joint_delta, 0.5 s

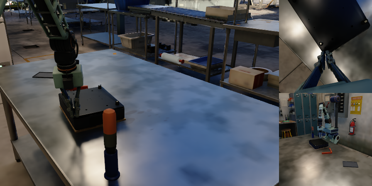R joints -14 27 26 115 -16 32 -15, 412 290 87, 9 14 -99, 90 -44 2, 4. Torso joints 282. Base. Camera 84 -580 532, 54 75 -38, 81 -59 -1

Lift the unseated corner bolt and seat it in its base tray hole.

R512498525509449495394496 B500500500
